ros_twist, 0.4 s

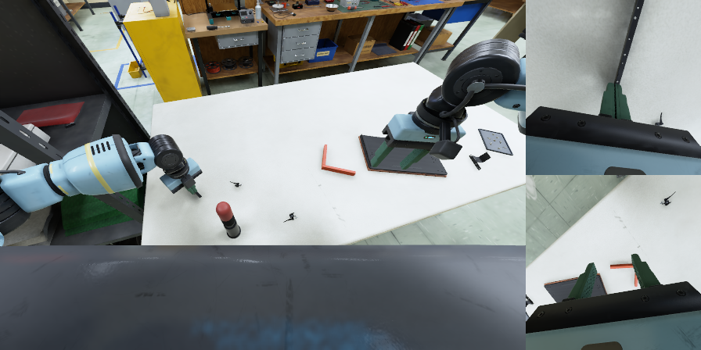R 419 -311 1021, 0 0 -100, 10 99 0, 60. L 468 256 798, 0 -1 -100, 73 -68 1, 0. Base. Head 0 56. Camera 156 0 1358, 56 0 -83, 0 -100 0

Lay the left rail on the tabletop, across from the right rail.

right_twist: {linear: {x: 0.000, y: 0.000, z: 0.000}, angular: {x: 0.00, y: 0.00, z: 0.00}}
right_gripper: {position: 0.060}
left_twist: {linear: {x: 0.002, y: 0.005, z: 0.135}, angular: {x: 0.00, y: 0.00, z: 0.00}}
left_gripper: {position: 0.005}
cmd_vel: {linear: {x: 0.000, y: 0.000}, angular: {z: 0.000}}
head: {pan: 0.00, tilt: 0.00}
